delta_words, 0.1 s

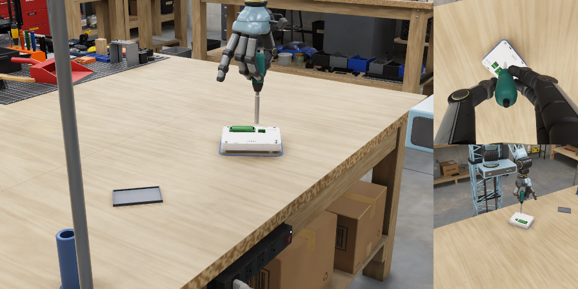R 102 378 1521, 1 100 -1, -74 0 -67, 22, tips 0 -24 175, 30 12 177, 0 21 177, -30 99 175. Camera 602, 0 36 93, 100 1 0

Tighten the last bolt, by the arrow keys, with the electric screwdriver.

R right 31 down 4 near 30 ccw 1 tipright 1 close 15t500527488i500478489m500475489r500500500
